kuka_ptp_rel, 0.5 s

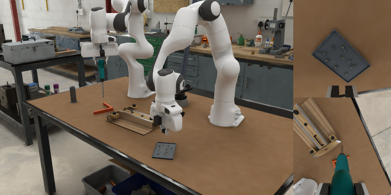R joints 34 -6 -9 122 -1 64 -34, 528 -141 358, 0 0 -100, 87 -50 0, 35. L joints 50 20 -44 139 29 29 -30, 544 341 105, 0 0 -100, 21 98 0, 9. Camera 1456 1134 686, -67 -67 -33, -70 71 -1

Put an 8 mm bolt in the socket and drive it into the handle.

R: PTP_REL {A1 3.58, A2 11.70, A3 4.88, A4 -14.35, A5 1.31, A6 2.35, A7 0.44}
R: GRIP(0.2)
L: GRIP(9.5)
